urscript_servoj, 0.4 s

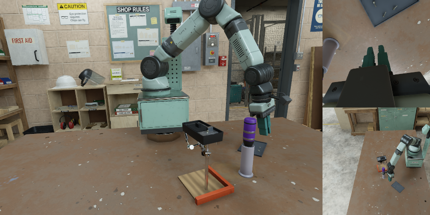R joints -59 46 -13 106 -143 -23 -12, 320 374 124, 5 18 -98, -50 86 14, 12. Camera 917 -73 391, -97 7 -24, 8 100 -4
servoj([-1.0316, 0.8090, -0.2192, 1.8427, -2.4949, -0.4026, -0.2151])
rq_move(223)

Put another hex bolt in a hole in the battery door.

servoj([-1.2344, 0.9582, -0.3320, 1.8253, -2.5044, -0.5231, -0.3454])
